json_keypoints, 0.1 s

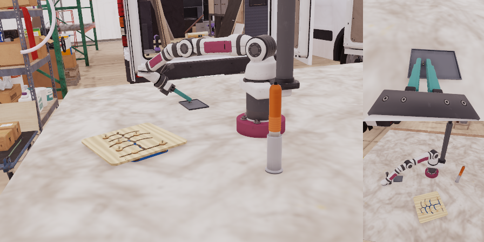R 185 -444 26, -78 -11 -62, -13 99 0, 13. Camera 439 1155 443, -13 -94 -31, -99 15 -6
{"arm": {"points": [278.7, -431.3, 100.2, 187.2, -460.6, 26.4, 182.8, -427.7, 26.4]}}

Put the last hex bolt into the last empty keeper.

{"arm": {"points": [278.7, -431.3, 97.7, 187.2, -460.6, 24.0, 182.8, -427.7, 23.9]}}
